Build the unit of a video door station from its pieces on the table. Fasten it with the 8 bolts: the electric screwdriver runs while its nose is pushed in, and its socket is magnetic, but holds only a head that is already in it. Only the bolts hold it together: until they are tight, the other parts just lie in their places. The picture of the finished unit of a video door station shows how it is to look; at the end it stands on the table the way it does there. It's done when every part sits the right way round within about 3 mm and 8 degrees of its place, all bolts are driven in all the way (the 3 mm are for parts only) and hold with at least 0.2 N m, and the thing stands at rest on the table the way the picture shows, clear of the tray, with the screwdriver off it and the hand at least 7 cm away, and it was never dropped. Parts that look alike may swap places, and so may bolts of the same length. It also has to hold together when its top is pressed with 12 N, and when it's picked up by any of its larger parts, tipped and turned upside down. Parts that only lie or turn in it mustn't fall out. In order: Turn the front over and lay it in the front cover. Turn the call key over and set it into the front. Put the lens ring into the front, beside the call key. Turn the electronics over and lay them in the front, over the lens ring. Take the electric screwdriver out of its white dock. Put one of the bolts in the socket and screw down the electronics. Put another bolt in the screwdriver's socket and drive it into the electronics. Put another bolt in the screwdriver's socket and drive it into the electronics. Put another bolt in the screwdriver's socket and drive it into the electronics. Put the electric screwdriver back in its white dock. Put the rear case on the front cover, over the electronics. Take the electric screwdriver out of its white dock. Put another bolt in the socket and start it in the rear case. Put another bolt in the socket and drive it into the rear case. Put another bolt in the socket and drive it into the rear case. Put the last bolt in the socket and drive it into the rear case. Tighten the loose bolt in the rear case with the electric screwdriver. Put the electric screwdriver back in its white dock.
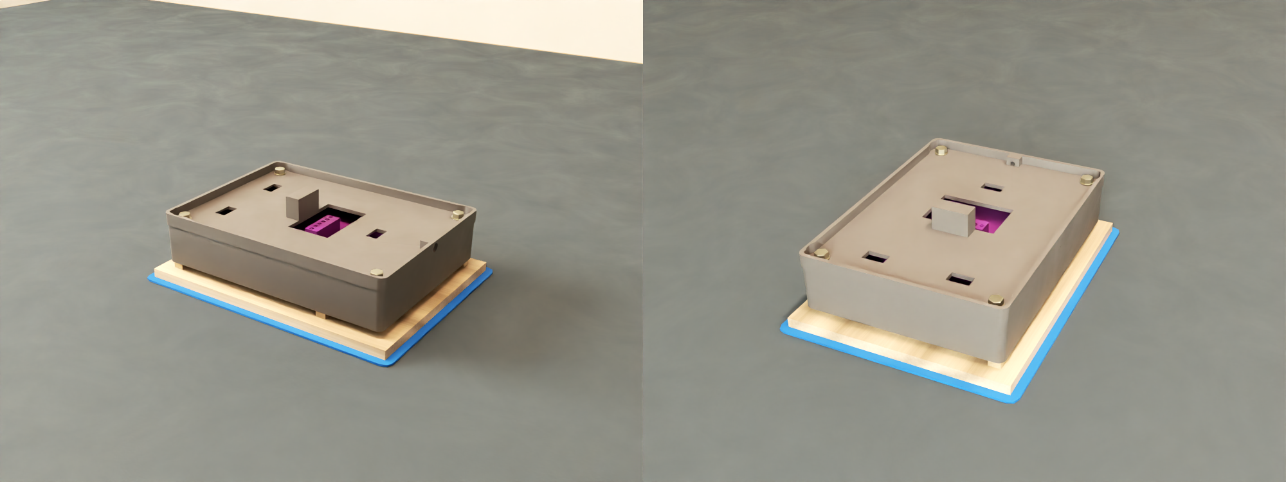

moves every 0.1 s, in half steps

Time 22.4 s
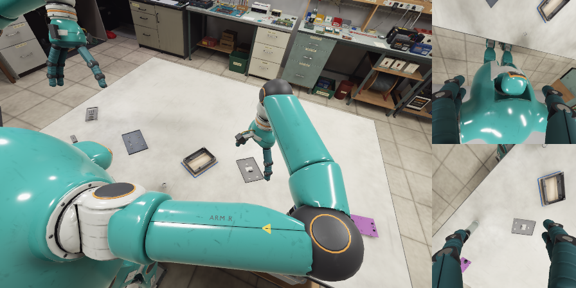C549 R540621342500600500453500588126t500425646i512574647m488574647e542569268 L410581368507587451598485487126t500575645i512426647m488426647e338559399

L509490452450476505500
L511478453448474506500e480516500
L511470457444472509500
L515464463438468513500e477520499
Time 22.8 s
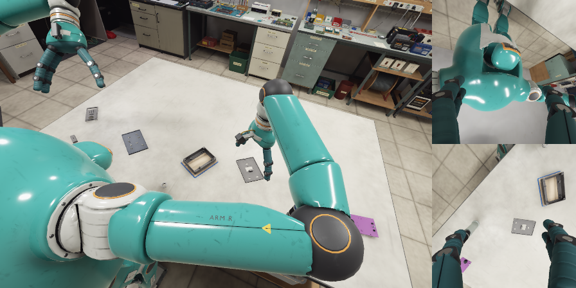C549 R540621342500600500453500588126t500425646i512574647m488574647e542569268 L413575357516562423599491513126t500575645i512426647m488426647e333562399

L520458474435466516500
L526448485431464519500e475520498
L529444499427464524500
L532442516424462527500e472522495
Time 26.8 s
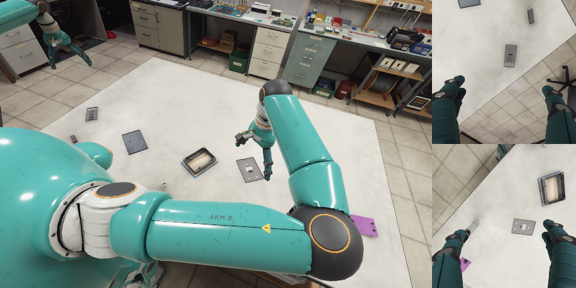C549 R540621342500600500453500588126t500425646i512574647m488574647e542569268 L340621464501600508407504464126t500575645i512426647m488426647e310575391

L488502482486508503500e507510505
L491502485488508502500
L492502488493504501500
L495502491495502502500
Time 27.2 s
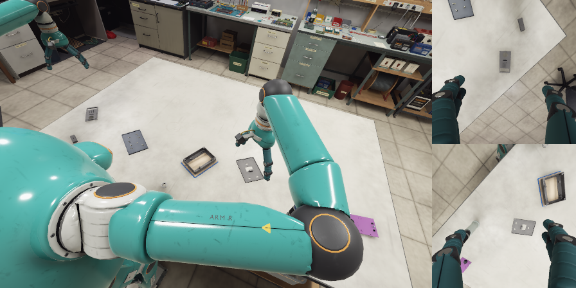C549 R540621342500600500453500588126t500425646i512574647m488574647e543569268 L338621461500600501405500469126t500575645i512426647m488426647e311576392

hold
hold
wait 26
L500504500t500493500i500507500m500507500
L501516498t500488500i500512500m500512500
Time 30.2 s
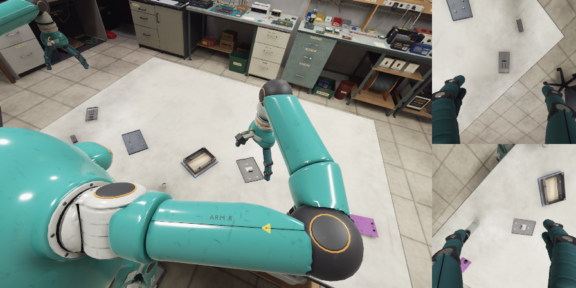C549 R540621342500600500453500588126t500425646i512574647m488574647e543569268 L338621460500600500405500469126t500573646i512428647m488428647e311576392

L502534496t500489500i500511500m500511500
L502554494t500491500i500511500m500511500
L504572491501498498500t500493500i500511500m500511500
L505586489t500494500i500511500m500511500
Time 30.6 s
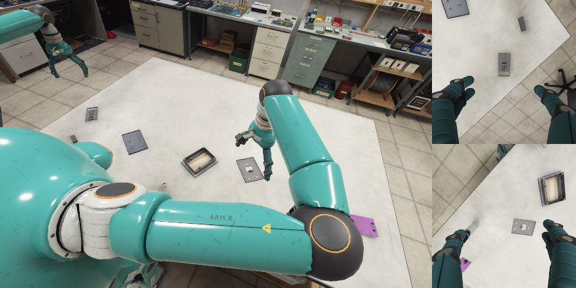C549 R540621342500600500453500588126t500425646i512574647m488574647e543569268 L339633459500600500405500468099t500560646i512443647m488443647e309580391

L505594489500498500500t500494500i500511500m500511500
L505598489t500494500i500511500m500511500
L505600489500498500500t500493500i500511500m500511500
L505600487t500492500i500510500m500510500
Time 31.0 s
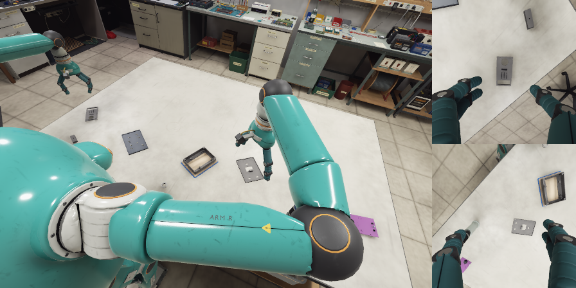C549 R540621342500600500453500588126t500425646i512574647m488574647e543569268 L339654457500600500406500467078t500552646i512457647m488457647e307588390

L505594487501498498500t500491500i500505500m500505500e501532498
L504588491t500491500i500503500m500503500
L502576494t500491500
L500566494t500497499i500507499m500507499
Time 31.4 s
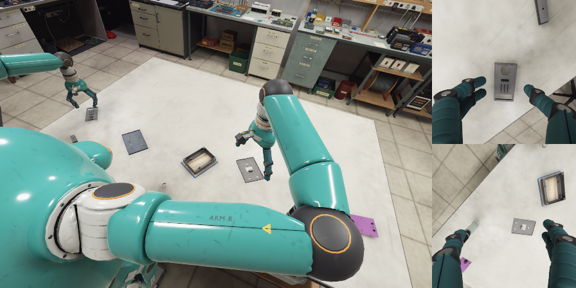C549 R540621342500600500453500588126t500425646i512574647m488574647e543569268 L340673454500600500406500466062t500542646i512462647m488462647e308596390

L501544498500498500500t500486497i500514497m500514497
L500526500t500498500i500499500m500499500
L501514498i500495501m500495501
hold
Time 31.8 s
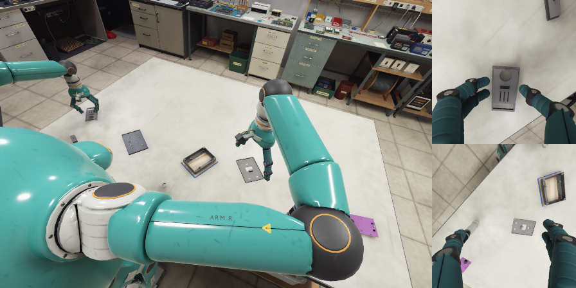C549 R540621342500600500453500588126t500425646i512574647m488574647e543569268 L340680454500600500406500465053t500536645i512466646m488466646e309600390

L500502500t500502500
hold
hold
hold
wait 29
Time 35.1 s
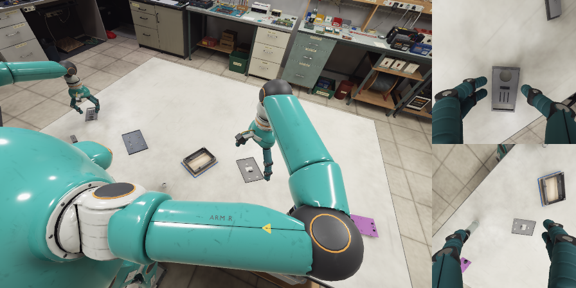C549 R540621342500600500453500588126t500425646i512574647m488574647e543569268 L340680454500600500406500465057t500538645i512464647m488464647e309600390

L498506499
L497514501500502500500
L497522501
L497526501502502501500
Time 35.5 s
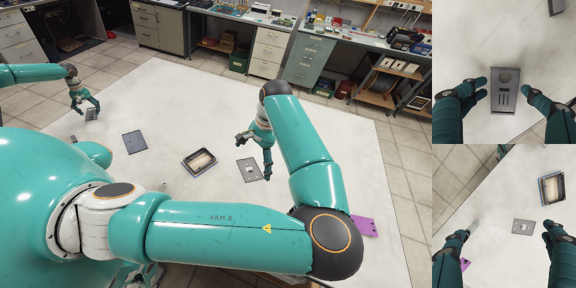C549 R540621342500600500453500588126t500425646i512574647m488574647e543569268 L340684454500600500406500466057t500538645i512464647m488464647e309601390

L498526499
L498520499
L498512499
L500508500
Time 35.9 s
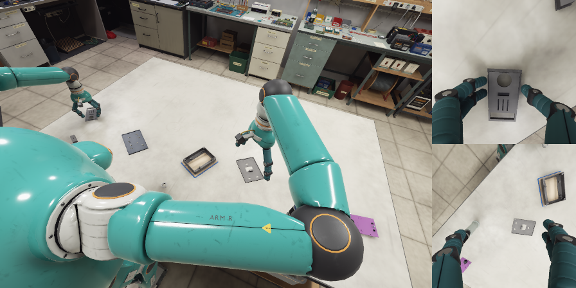C549 R540621342500600500453500588126t500425646i512574647m488574647e543569268 L340688454500600500406500467057t500538645i512464647m488464647e310603390

hold
L500502500
Lt500497500i500504500m500504500
Lt500495500i500505500m500505500
Lt500495500i500505500m500505500
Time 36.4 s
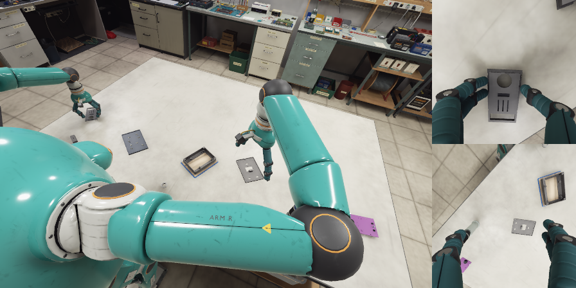C549 R540621342500600500453500588126t500425646i512574647m488574647e543569268 L340688454500600500406500467052t500536646i512466647m488466647e310604390

Lt500495500i500505500m500505500
Lt500495500i500505500m500505500
Lt500495500i500506500m500506500
Lt500496499i500504499m500504499
Lt500495499i500504499
Lt500493499i500505499m500505499
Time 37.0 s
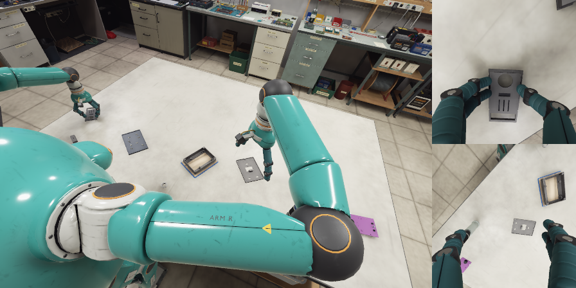C549 R540621342500600500453500588126t500425646i512574647m488574647e543569268 L340688454500600500406500467040t500529645i512472647m488472647e310604390

hold
Lt500495499i500505499m500505499
Lt500495499i500505499m500505499
Lt500494499i500505499m500505499
Lt500493498i500506499m500506499
hold
Lt500492498i500507499m500507499
Lt500491497i500508498m500508498
Lt500490497
Lt500489497i500509498m500509498
Lt500488497
Lt500487496i500510497m500510497
Lt500486495i500511497m500511497
L498502499500498500500
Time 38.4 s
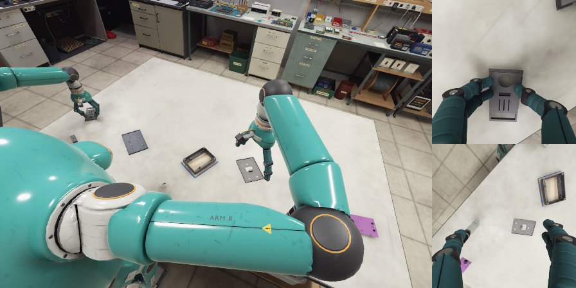C549 R540621342500600500453500588126t500425646i512574647m488574647e543569268 L340687454500600501406500467034t500526645i512475646m488475646e310604390

L500498500500494500500
L501492503500488500500
L505484504500476500500
L508480506500462500500
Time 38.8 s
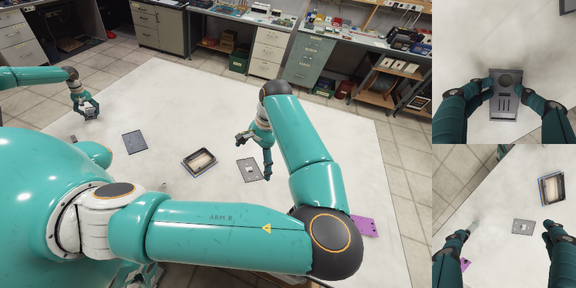C549 R540621342500600500453500588126t500425646i512574647m488574647e543569268 L340686454500600500410500457034t500526645i512475646m488475646e310603390

L511480509500450500500e507488509
L513484510500440500500
L511492511500434500500
L510494513500434500500
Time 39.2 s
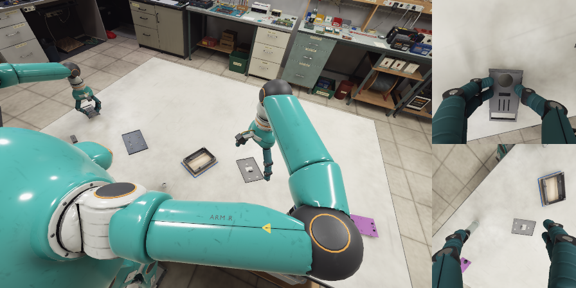C549 R540621342500600500453500588126t500425646i512574647m488574647e543569268 L343682457500600501436500423034t500526645i512475646m488475646e311601392

L508500512498436499500
L506500511498442495500
L502500510498450490500
L499500508498458484500
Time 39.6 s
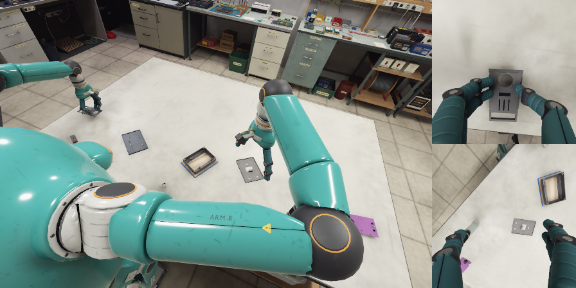C549 R540621342500600500453500588126t500425646i512574647m488574647e543569268 L344682459503600499475500403034t500526645i512475646m488475646e314603393

L498498506497468477500
L496496505496476472500
L497492503499480471500
L495488502500480470500
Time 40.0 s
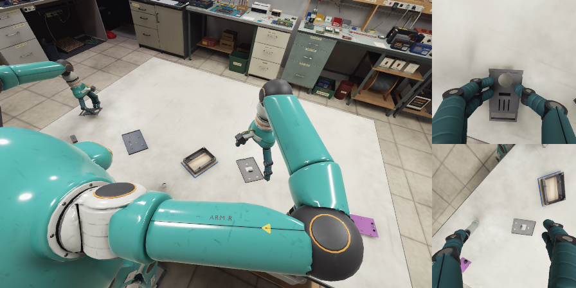C549 R540621342500600500453500588126t500425646i512574647m488574647e543569268 L344681460523597500496501400034t500526645i512475646m488475646e311605391

L495482502500480470500e475498483
L497482503502482470500t500486496
L497484503502482468500
L496486500502480468500
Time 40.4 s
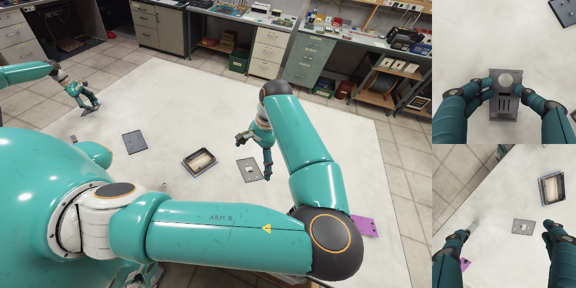C549 R540621342500600500453500588126t500425646i512574647m488574647e543569268 L344677461544590505510501401034t500526645i512475646m488475646e305605387

L495484502504480469500
L495484502506480470500
L497488501508480471500
L498488499508482471500
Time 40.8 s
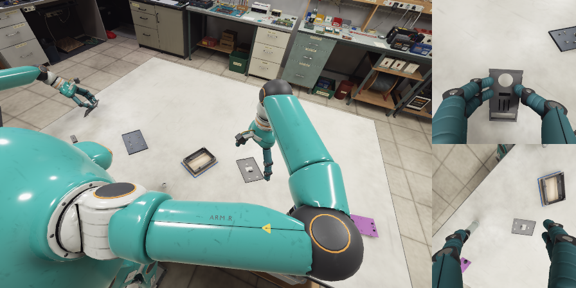C549 R540621342500600500453500588126t500425646i512574647m488574647e543569268 L343674462561577517526501403034t500526645i512475646m488475646e298608380

L498488499510482472500
L497490501510480472500
L499492502511480470500
L500494500512482470500
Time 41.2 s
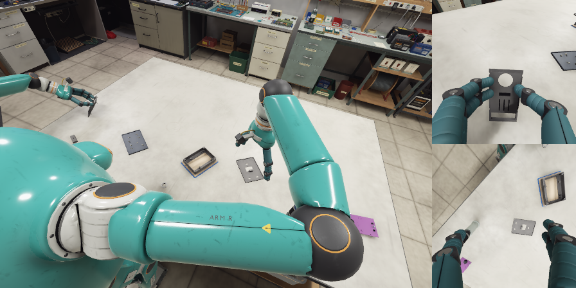C549 R540621342500600500453500588126t500425646i512574647m488574647e543569268 L343671462573560532540501408034t500526645i512475646m488475646e293612373

L498494499514482471500
L497494501514482471500e492556458
L497498501516484472500e503572458
L497498501517488470500
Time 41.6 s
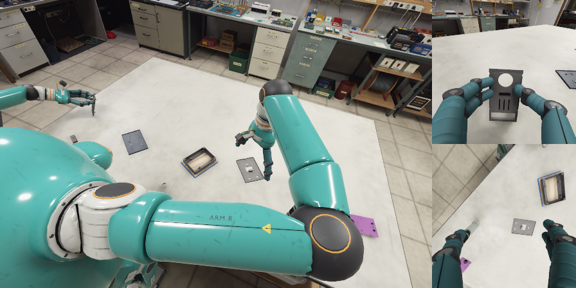C549 R540621342500600500453500588126t500425646i512574647m488574647e543569268 L343669463579540547551501414033t500526645i512475646m488475646e291623364

L498500504519492471500e528578470
L498500504519494471500
L497506501519496469500e550574489
L498504504521498470500
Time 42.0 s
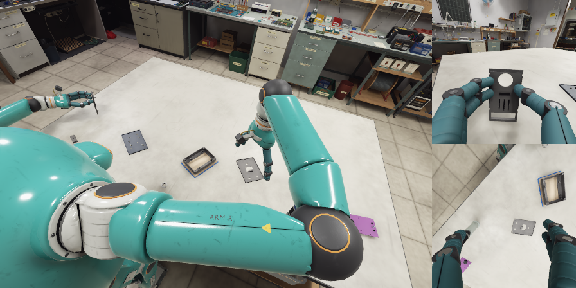C549 R540621342500600500453500588126t500425646i512574647m488574647e543569268 L342668464582514555556501417033t500526645i512475646m488475646e298639360

L501510503519500471500e566552514
L500508504517500475500
L501512503512500481500e553520529
L501510503510500487500
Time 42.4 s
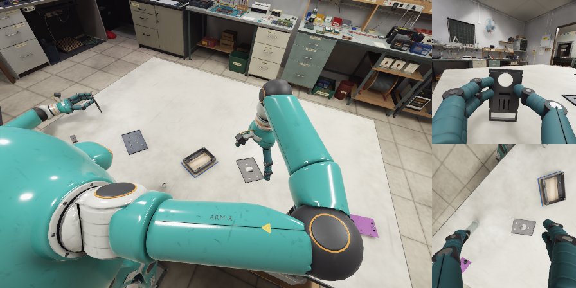C549 R540621342500600500453500588126t500425646i512574647m488574647e543569268 L342670464583492556556501417033t500526645i512475646m488475646e311647364

L503512499505500493500
L502512501
L500508500
L500506500
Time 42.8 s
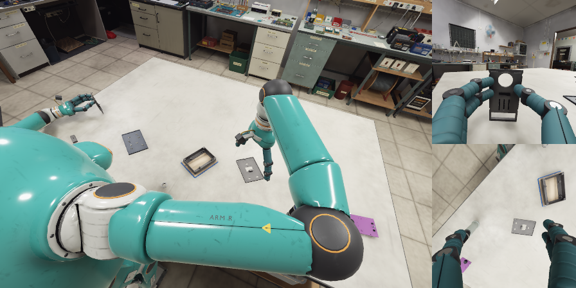C549 R540621342500600500453500588126t500425646i512574647m488574647e543569268 L342672464582488555556501417033t500526645i512475646m488475646e315647367

hold
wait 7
Lt500491497i500507498m500507498
Lt500499500i500501500m500500499
Lt500504500i500496500m500496500
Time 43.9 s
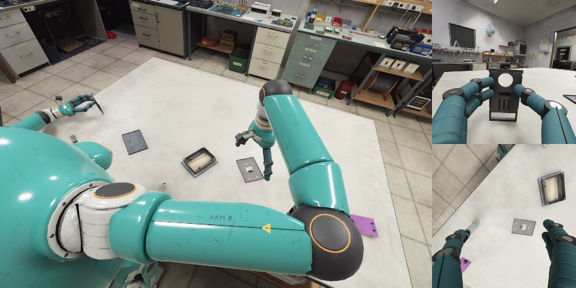C549 R540621342500600500453500588126t500425646i512574647m488574647e543569268 L342672464582488556556501417034t500526645i512475646m488475646e315647368

Lt500505500
Lm500496501
hold
L496502498m500499500
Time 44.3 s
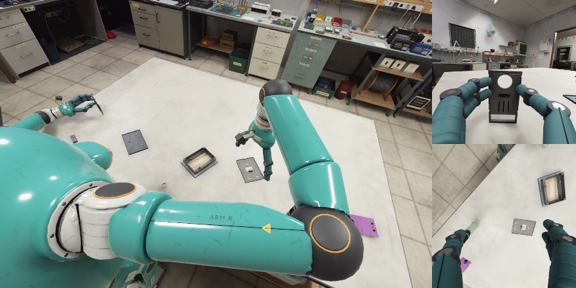C549 R540621342500600500453500588126t500425646i512574647m488574647e543569268 L342672464582488556556501417042t500530645i512471646m488471647e315647367

L492504494497500503500
L485506489494500508500
L479508487493500512500t500497500i500503500m500503500
L475508483489500517500i500502500m500502500
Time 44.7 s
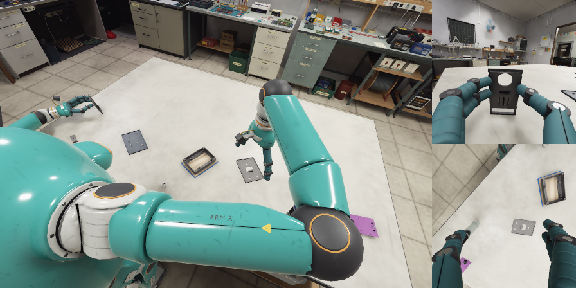C549 R540621342500600500453500588126t500425646i512574647m488574647e543569268 L339674462583495556556501417042t500530645i512472646m488471646e311647364

L473510482485500520500
L475512483484500524500t500498500i500502500m500502500
L476510484482500527500t500498500
L480510485481500529500m500502500
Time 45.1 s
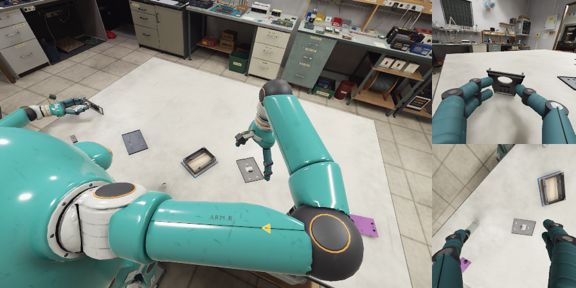C549 R540621342500600500453500588126t500425646i512574647m488574647e543569268 L334677458582516555556501417036t500527645i512474646m488474646e301644357

L482512486479500528500t500498500i500502500m500502500
L483512489479500530500m500502500
L484510491481500531500t500498500i500502500
L488508493481500529500m500502500
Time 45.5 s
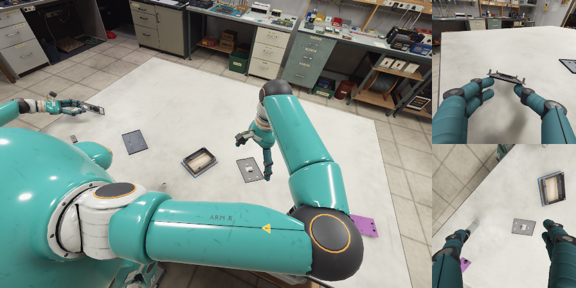C549 R540621342500600500453500588126t500425646i512574647m488574647e543569268 L330680456575542551556501417032t500525645i512476646m488476646e292635354

L490510494479500528500t500498500i500502500
L490510494479500530500m500502500
L488510493479502530500i500502500
L488508493481502529500t500499500m500502500
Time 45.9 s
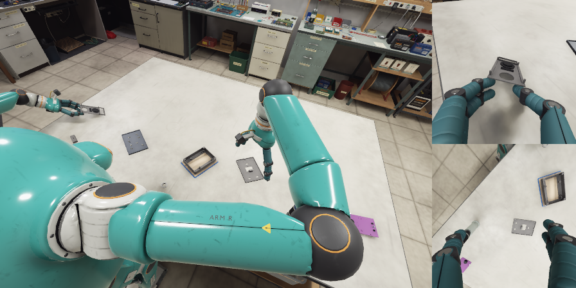C549 R540621342500600500453500588126t500425646i512574647m488574647e543569268 L327683454563565542556500417028t500523645i512478646m488478646e287624357

L490510494481500529500t500498500e491444527
L490510492479500530500i500501500
L490510494479500530500i500502500m500501500
L492510494481500531500t500499500m500501500
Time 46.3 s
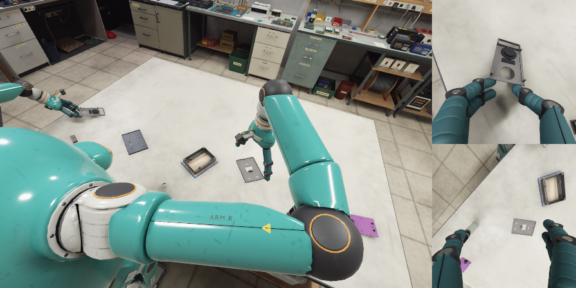C549 R540621342500600500453500588126t500425646i512574647m488574647e543569268 L325686452546583531556500417025t500522645i512479646m488479646e287613364

L492508494481500531500t500499500m500502500
L493508495479500530500i500501500
L495508496479500528500t500499500i500501500
L497508497479500528500t500498500i500502500m500501500
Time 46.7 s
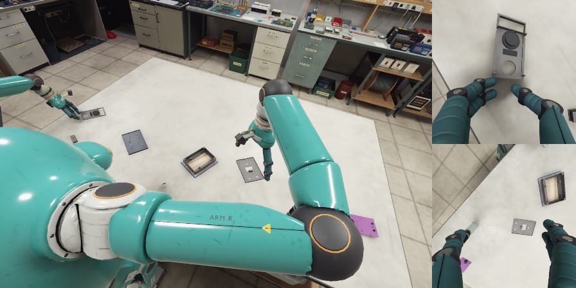C549 R540621342500600500453500588126t500425646i512574647m488574647e543569268 L322688451526595518556500417023t500521645i512480646m488481646e291609371

L502498501506500492500m500501500
Lm500501500
Lt500499500i500501500m500502500
Lt500499500i500501500
